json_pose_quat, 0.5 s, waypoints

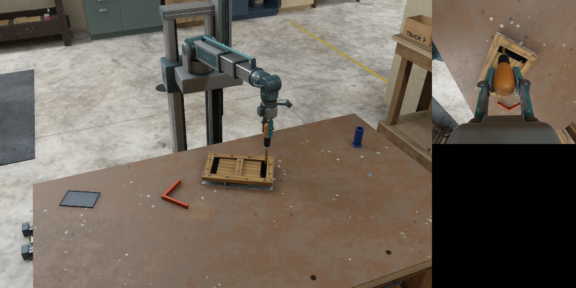R 727 107 213, 1 -1 -100, 100 4 1, 34. Base. Camera 2134 -568 1209, -79 25 -56, 31 95 -2
{"arm": {"position": [0.727, 0.107, 0.213], "rotation": [0.009, 0.694, 0.720, 0.002], "gripper": 0.034}, "base": [0.000, 0.000, 0.000]}

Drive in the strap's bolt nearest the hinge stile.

{"arm": {"position": [0.728, 0.107, 0.208], "rotation": [0.003, 0.694, 0.720, 0.002], "gripper": 0.000}}
